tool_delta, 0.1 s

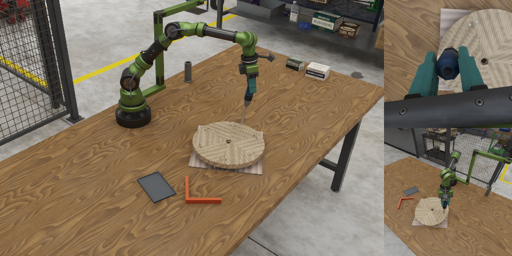R 268 835 1517, 17 99 -1, 9 -3 -100, 31. Camera 1079, 1 57 82, 100 -2 0

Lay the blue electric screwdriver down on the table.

R482450497501489486469
